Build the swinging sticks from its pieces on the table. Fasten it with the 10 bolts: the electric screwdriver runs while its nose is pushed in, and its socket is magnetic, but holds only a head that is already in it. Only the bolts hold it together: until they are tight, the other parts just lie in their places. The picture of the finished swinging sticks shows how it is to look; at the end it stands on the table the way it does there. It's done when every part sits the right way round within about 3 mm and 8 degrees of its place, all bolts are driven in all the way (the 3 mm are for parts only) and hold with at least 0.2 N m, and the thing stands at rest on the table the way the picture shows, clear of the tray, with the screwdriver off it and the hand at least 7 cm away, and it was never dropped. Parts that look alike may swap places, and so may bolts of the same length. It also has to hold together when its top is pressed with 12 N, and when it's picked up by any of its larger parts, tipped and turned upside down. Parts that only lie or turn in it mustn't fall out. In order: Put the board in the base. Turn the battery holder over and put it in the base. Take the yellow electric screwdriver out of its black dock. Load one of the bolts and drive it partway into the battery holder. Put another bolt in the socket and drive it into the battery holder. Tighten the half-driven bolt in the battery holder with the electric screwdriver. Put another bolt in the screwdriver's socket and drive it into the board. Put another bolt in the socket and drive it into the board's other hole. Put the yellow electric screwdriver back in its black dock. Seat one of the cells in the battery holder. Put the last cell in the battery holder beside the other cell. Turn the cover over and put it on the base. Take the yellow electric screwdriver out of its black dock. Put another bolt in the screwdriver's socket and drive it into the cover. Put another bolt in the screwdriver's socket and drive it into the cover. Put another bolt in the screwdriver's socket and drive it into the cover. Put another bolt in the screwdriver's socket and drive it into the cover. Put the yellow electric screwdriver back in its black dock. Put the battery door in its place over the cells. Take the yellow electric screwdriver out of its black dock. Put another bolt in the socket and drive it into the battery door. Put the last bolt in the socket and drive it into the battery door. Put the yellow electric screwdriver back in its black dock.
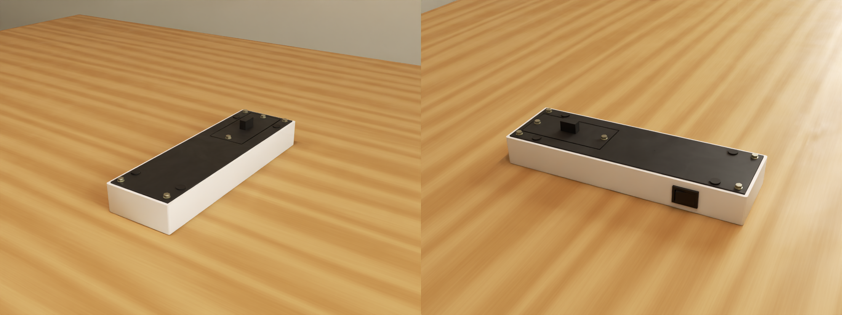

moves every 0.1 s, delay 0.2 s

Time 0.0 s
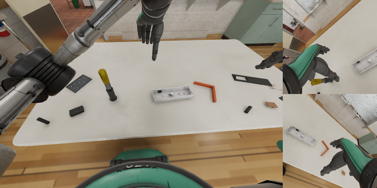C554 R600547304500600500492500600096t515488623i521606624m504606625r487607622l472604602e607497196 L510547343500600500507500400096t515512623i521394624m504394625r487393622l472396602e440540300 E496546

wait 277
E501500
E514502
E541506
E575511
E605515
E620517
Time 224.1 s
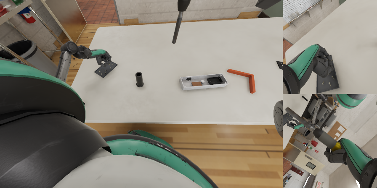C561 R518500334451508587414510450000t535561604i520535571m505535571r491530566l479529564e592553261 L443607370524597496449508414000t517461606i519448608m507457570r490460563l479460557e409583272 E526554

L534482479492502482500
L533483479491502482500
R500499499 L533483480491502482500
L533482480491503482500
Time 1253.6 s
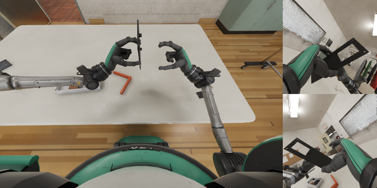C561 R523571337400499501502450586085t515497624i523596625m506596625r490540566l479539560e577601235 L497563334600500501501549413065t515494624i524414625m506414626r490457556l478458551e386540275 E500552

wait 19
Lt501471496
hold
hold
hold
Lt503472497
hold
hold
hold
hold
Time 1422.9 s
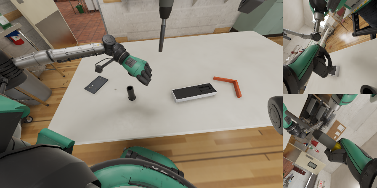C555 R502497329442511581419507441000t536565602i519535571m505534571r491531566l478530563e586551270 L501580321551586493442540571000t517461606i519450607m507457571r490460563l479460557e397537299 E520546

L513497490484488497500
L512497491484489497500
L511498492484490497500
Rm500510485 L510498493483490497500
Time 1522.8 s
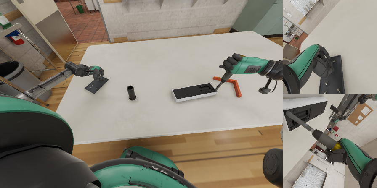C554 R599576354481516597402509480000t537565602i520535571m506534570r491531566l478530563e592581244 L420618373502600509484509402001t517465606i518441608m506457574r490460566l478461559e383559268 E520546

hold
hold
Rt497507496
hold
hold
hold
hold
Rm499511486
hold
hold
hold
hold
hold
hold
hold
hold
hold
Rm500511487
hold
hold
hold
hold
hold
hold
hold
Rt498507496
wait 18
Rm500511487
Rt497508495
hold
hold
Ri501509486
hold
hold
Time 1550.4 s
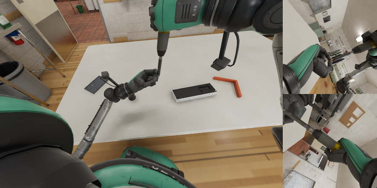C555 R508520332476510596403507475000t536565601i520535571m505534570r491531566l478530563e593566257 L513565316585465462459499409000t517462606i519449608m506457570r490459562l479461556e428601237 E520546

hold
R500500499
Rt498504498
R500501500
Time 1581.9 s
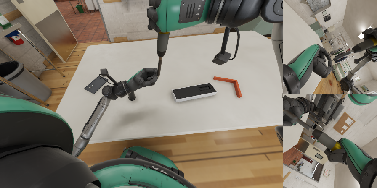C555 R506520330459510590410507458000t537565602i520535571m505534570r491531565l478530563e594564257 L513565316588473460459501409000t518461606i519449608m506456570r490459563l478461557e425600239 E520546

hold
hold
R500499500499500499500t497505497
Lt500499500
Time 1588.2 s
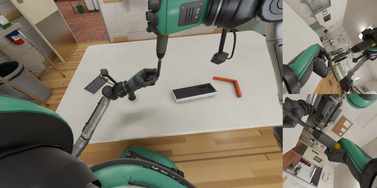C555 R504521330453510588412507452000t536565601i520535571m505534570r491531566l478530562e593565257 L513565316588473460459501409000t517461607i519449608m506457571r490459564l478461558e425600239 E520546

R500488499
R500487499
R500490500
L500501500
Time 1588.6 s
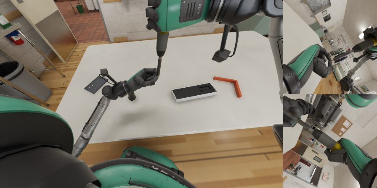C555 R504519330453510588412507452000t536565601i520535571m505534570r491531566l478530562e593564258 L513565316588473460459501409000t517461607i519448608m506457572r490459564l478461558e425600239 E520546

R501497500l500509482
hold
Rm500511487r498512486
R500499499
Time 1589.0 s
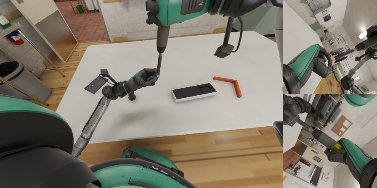C555 R504517330453510588412507452000t536565601i520535571m505534570r491531566l478530562e593563259 L513565316588473460459501409000t517461607i519448608m506457572r490459564l478461558e425600239 E520546

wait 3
Rt498505497
hold
hold
Lt500499499
Lm500500499
Lr500500499l501500499
hold
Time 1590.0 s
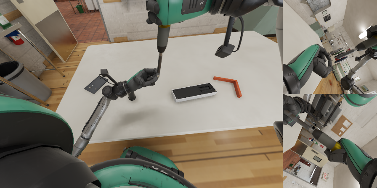C555 R504516330453510588412507453000t537565601i520535571m506534570r491531565l478530562e593563259 L513565316588473460459501409000t517461606i519448608m506457572r490459564l478461558e425600239 E520546

hold
hold
hold
Rr499512487 Lm500499499
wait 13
Rl499508482
hold
hold
hold
hold
hold
hold
hold
Rl500509482
Rm499511487
hold
hold
hold
Rt497506497
Rm500511487
hold
hold
hold
hold
hold
hold
hold
hold
hold
hold
hold
hold
Rt498505497
Rl500509483
hold
hold
hold
hold
hold
hold
hold
hold
R500498499 L499500500
R499494499499499500500 L496501501501500502500
R498487499499498500500 L490504504503500504500
R498476499499496500500t497505497r498512486 L482507508505501508500
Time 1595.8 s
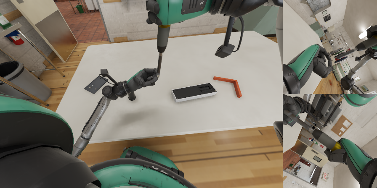C555 R504516330453510588412507453000t537565602i520535571m505534570r491531565l478530562e593563259 L513565316588473460459501409000t517462606i519449608m507456570r490459563l479461557e425600239 E520546

R497468499500494500500 L475510511507501511500
R497463499500493500500 L469512514509501514500
R497465499499493500500 L466513515511502516500
R498472498499495500500 L464513516511502516500
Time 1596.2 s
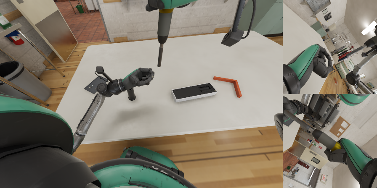C555 R504508330449510585415507448000t536565602i520535571m505534570r491531565l478530562e591558263 L507568319589485458458502409000t517462606i519449608m507456570r490459563l479461557e419598242 E520546

R499482499500497500500 L464512516511502516500
R499491499m500511487 L464511516511501516500
Rr499512486 L464511516511501517500
L464511516511501517500
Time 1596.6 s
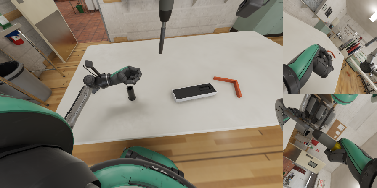C555 R503497329442510581419506442000t536565602i520535571m505534570r491531565l478530562e588551268 L493575325589511456455506411000t517462606i519449608m507456570r490459563l479461557e410594248 E520546

L465512516511502516500
L465512515511502516500
L465513515510502517500
L465514515510501517500
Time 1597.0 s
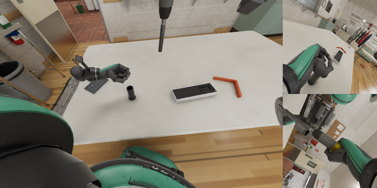C555 R502496329442510581419507442000t536565602i520535571m506534570r491531565l478530562e588550269 L478581332583538458452509413000t517462606i519449608m507456570r490459563l479461557e402588253 E520546

L466516515511501517500
L466518514511501516500
L466520515511502516500
R500499499499500499500 L466521515511502517500
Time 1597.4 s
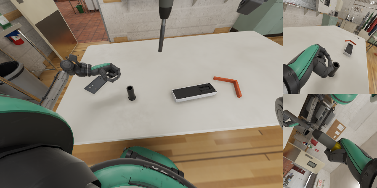C555 R502496329442509581419506442000t536565602i520535571m506534570r491531565l478530562e588550269 L465587337572558463449509415000t517462606i519449608m507456570r490459563l479461557e396582257 E520546

L466522515511501517500
L466523514510501517500
Rr499512487 L466523514510501517500
L467522514511501517500
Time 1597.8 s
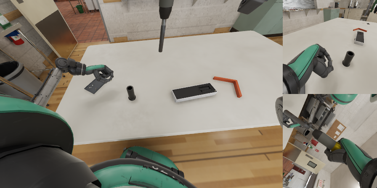C555 R502496329442510581419507442000t536565602i520535571m506534570r491531565l478530562e588550269 L449597345554580473444510418000t517462606i519449608m507456570r490459563l479461557e393578258 E520546

L467522514511501516500
L467522514511502516500
L467522514511502517500
L468522513511501517500
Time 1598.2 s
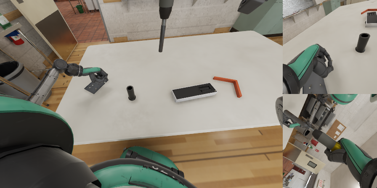C555 R502496329442510581419507442000t536565602i520535571m506534570r491531565l478530562e588550269 L436606350536592484441509420000t517461606i519449608m507456570r490459563l479461557e390576258 E520546

L470520512510501515500
L476518510508501512500
L483516508506501508500
L491514504503500505500e499499499
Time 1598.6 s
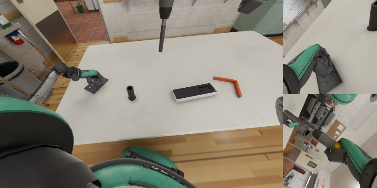C555 R502496329442510581419507442000t536565602i520535571m506534570r491531565l478530562e588550269 L420616357512599499437506422000t517461606i519449608m507456570r490459563l479461557e389574257 E520546

Ri502509487 L496511501
Rt498505498 L499507500
L500504500501500500500
L500501500
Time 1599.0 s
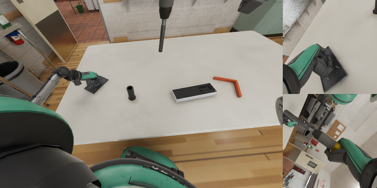C555 R502496329442510581419507442000t536565602i520535571m506534570r491531565l478530562e588550269 L415622359503600504436505423000t517461606i519449608m507456570r490459563l479461557e389574257 E520546

Rt498505497
hold
Ri502509486
Rl499508483
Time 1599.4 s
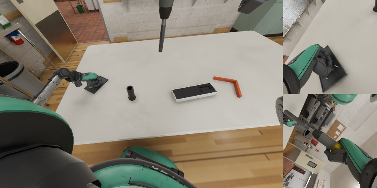C555 R502496329442510581419507442000t537565603i520535571m506534570r491531565l478530562e588550269 L415623359503600504436505423000t517461606i519449608m507456570r490459563l479461557e389575257 E520546

hold
Rt497505496 L500500500
L500501500
L500502500
Lt501499500
Rt498505498 L500501499
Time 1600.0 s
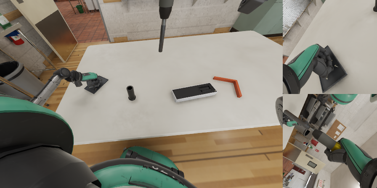C555 R502496329442510581419507442000t537565601i520535571m506534570r491531565l478530562e588550269 L415623359503600504436506423000t517461606i519449608m507456570r490459563l479461557e389575257 E520546

Rr498512486 L500499499
Rl500509483
hold
hold
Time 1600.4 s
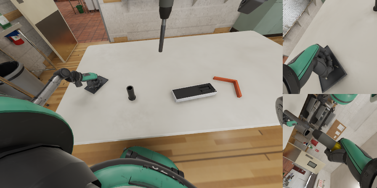C555 R502496329442510581419507442000t537565602i520535571m506534570r491531565l478530562e588550269 L415624359503600504436506423000t518462606i519449608m507456570r490459563l479461557e389575257 E520546

hold
Ri501509486
Lt500498499
Lt500499499i500501499
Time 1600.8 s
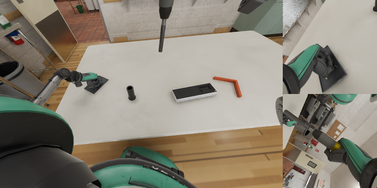C555 R502496329442510581419507442000t537565602i520535571m506534570r491531565l478530562e588550269 L415624359503600504436505423000t518462607i519449608m507456570r490459563l479461557e389575257 E520546

Lt500499500i500501500
Lt500501500i500499500
Rt497505497 Lt500502500i500498500
Ri502509486 Lt500503500i500497500
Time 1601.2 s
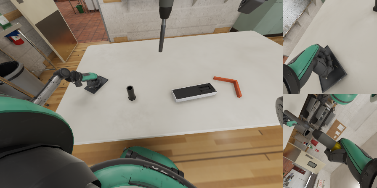C555 R502496329442510581419507442000t537565602i519535571m506534570r491531565l478530562e588550269 L415624359503600504436506423000t518462606i519449608m507456570r490459563l479461557e389575257 E520546

Lt500506500i499492500m500500501r500500501l500500501
Lt500504500m500500502r500500502l500500502
Rr499512487 Lt500502500
Lm500500502r500500502l500500502
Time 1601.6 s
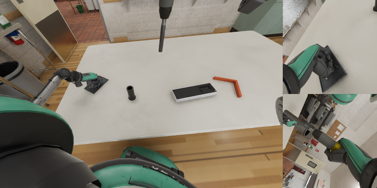C555 R502496329442510581419507442000t536565602i520535571m506534570r491531565l478530562e588550269 L415624359503600504436505423002t518466606i519443608m507456570r490459563l479461557e389575257 E520546

Li500499500m500500502
hold
Lm500500502
hold
hold
hold
Rm499511487
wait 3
Rl500509482
hold
Rt498504498
Rm500511487
L500499500
L500498500
L500495500
L500491500
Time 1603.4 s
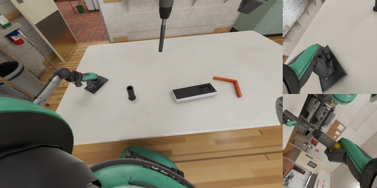C555 R502496329442510581419507442000t536565602i520535571m505534570r491531565l478530562e588550269 L415624359503600504436506423004t518467606i518439608m507456575r490459566l479461559e389575257 E520546

L500487500
Rr499512486 L500485500
L500488500499500501500
Ri502508485 L500492501i500501500
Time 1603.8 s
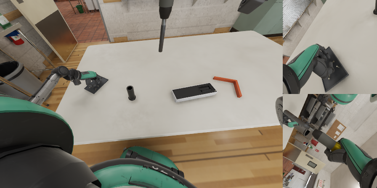C555 R502496329442510581419507442000t536565602i520535571m505534570r491531565l478530562e588550269 L415620360503600505436506423004t518467606i518439608m507456575r490459566l479461559e389574257 E520546

L500498501499499500500t500498499i500502499m500500499
L500503500499499500500t500496498i500504498m500500498r500500499l500500499
L500504499t500493497i501506497m500500497r500500497l500500497
Lt500494497i501506497m500500497l501500497
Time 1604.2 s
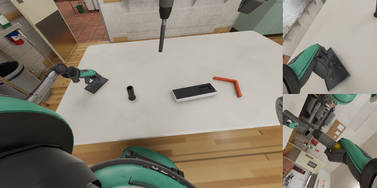C555 R502496329442510581419507442000t537565602i520535571m505534570r491531565l478530562e588550269 L415618360503600503437504422003t518466606i518441608m507456574r490459566l479461559e388573258 E520546

Lt500496499m500500497r500500497
Rt497505497l500509483 Lt500504503i499496503m499500502r499500502l500500502
Ll500500502
Lm500501503r500500502
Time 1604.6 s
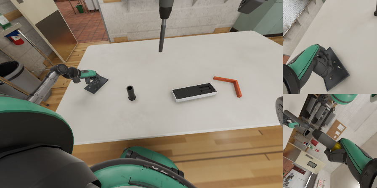C555 R502496329442510581419507442000t537565602i520535571m505534570r491531565l478530562e588550269 L415618360502600503437504422000t518460603i519446605m507456571r491460563l479461557e388573258 E520546

Lm500500502r500500502l500500501
Li500499500m500500501l500500501
Rt498505497 Lr500500501
hold
Rm500511487
Ri501509486
hold
hold
hold
Rr498512487
hold
Rl499508483
hold
hold
Ri502509486
hold
hold
hold
Rl500509483
hold
hold
hold
Rr499512487
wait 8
Rl500509483
hold
Rt497505497 L500500500500501500500
L499503499500502500500
L499506499500504500500
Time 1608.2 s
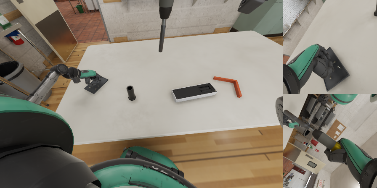C555 R502496329442510581419507442000t537565602i520535571m506534570r491531565l478530562e588550269 L415618360502600503437504422001t518465607i518441608m506456574r490460566l479461559e388573258 E520546

L499510499500505500500
L499511499500505500500
Rr499512486 L499509499
L499506499
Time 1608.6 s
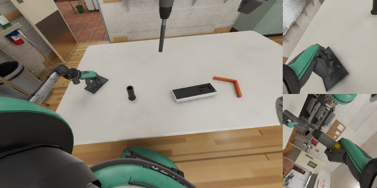C555 R502496329442510581419507442000t536565601i520535571m506534570r491531565l478530562e588550269 L415621359502600503433504425001t518465607i518441608m506456574r490460566l479461559e388573259 E520546

hold
hold
hold
hold
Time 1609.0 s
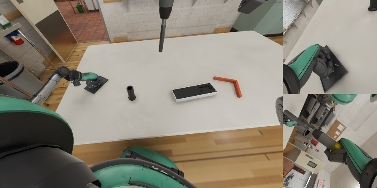C555 R502496329442510581419507442000t536565601i520535571m506534570r491531565l478530562e588550269 L415624359503600502432504427001t518465607i518441608m506456574r490460566l479461559e389574259 E520546

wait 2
L500500499
L500501499
L500502500
L500502500
Rt498506497 L500502500
L500499500
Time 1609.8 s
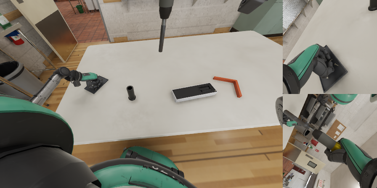C555 R502496329442510581419507442000t536565601i520535571m506534570r491531565l478530562e588550269 L415624359503600503432504427001t518465606i518441608m506456574r490460566l479461559e389574259 E520546

hold
hold
hold
L500500499
hold
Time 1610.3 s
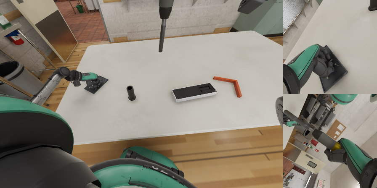C555 R502496329442510581419507442000t537565602i520535571m506534570r491531565l478530562e588550269 L415624359503600502432504427001t518465606i518441608m506456574r490460566l479461559e389574259 E520546

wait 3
Lt500501500
Lt499500500i500501500
Rt497505497r498512487 Lt500496500i501505500
hold
Li500505500
Lt500498500i500504500
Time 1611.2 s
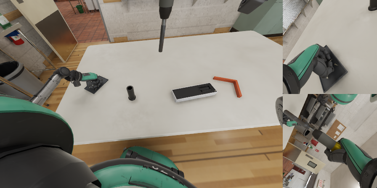C555 R502496329442510581419507442000t536565602i520535571m506534570r491531565l478530562e588550269 L415624359503600503432504427000t518463606i519444608m506456574r490460566l479461559e389574259 E520546

Lt500497500
hold
Lt500500499i500501499m500500499r500500499l500500499
L500500500m500500498r500500498l500500498
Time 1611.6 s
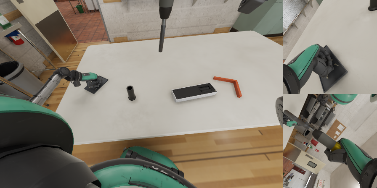C555 R502496329442510581419507442000t536565602i520535571m506534570r491531565l478530562e588550269 L415624359503600503432504427000t518461607i519447608m506457574r490460566l479461559e389574259 E520546

L500499500m500500497r500500497
L500497500t500499499i500502499
L500493500m500500498l501499499
L500489500
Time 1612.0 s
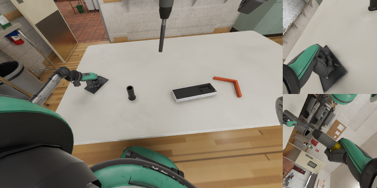C555 R502496329442510581419507442000t536565602i520535571m506534570r491531565l478530562e588550269 L415624359503600502432504427000t518461606i519448608m506456572r490460564l478461558e389574259 E520546

L500487500i500501500
L500489499
Rm499511487 L500492499r500500499
Rr499512486
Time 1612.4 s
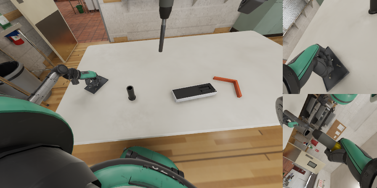C555 R502496329442510581419507442000t536565602i520535571m506534570r491531565l478530562e588550269 L415620359503600503432504427000t518461606i519448608m506456570r490460563l479460557e388573259 E520546

hold
Rt498505497
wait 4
Rm500511487l499508483
L500499500
L500496499
L502493498499500499500
